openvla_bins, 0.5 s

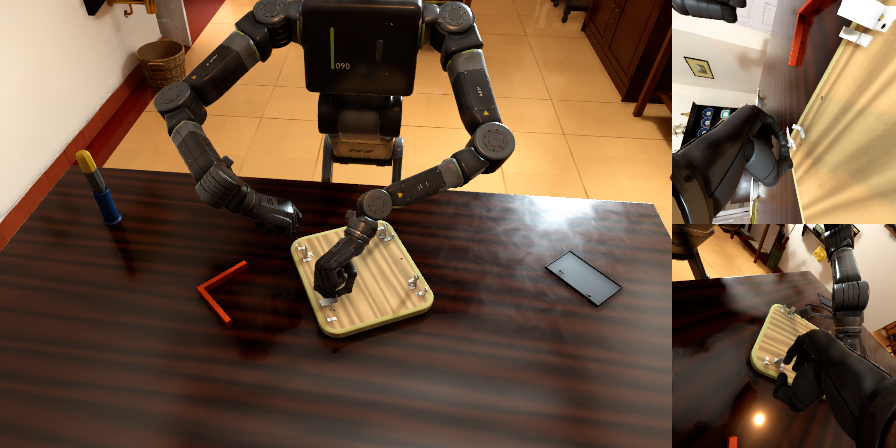R -128 20 1205, 6 66 75, 97 -21 11, 6, tips 17 32 106, 18 62 108, 6 43 74, -10 40 65, -22 39 59. L 0 165 1121, 10 99 9, 94 -13 32, 0, tips 18 -39 106, 19 -51 108, 7 -45 63, -10 -42 56, -22 -42 51. Base. Camera 943, -1 -73 -68

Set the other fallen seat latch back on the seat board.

128 128 128 128 128 128 14 128 128 128 128 128 128 128 128 128 128 128 128 128 128 128 148 114 144 193 113 144 0 128 128 128 128 128 128 128 128 128 128 128 128 128 128 128 128 128 128
